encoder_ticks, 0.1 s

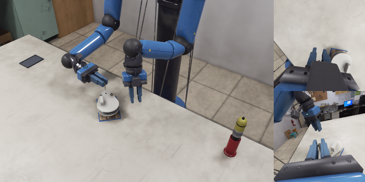R joints 1 7 74 83 -89 81, 470 2 113, 0 99 -12, 100 0 0, 13. L joints -13 2 113 -14 -107 57, 463 180 102, 17 20 -96, 75 -66 0, 22. Torso joints 677. Base. Camera 1096 659 818, -61 -46 -65, -60 80 0
2055,2129,2892,2989,1030,2971,13,1899,2068,3329,1889,835,2692,22,677,0,0,2048

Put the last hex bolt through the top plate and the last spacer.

2049,2133,2871,2997,1037,2957,0,1899,2068,3330,1889,836,2692,22,677,0,0,2048
